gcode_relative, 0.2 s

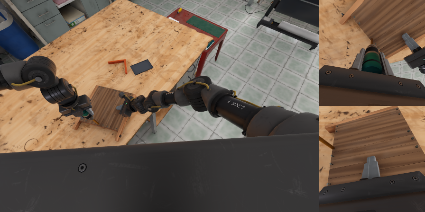R 475 219 47, 25 74 -63, 95 -32 0, 0. L 385 330 181, -1 0 -100, 34 -94 0, 35. Base. Camera 109 -5 794, 44 -3 -90, -6 -100 0

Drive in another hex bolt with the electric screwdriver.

T2 G91 G1 X0.4 Y-0.7 Z-0.8 A0.0 B0.0 C0.0 S19.9
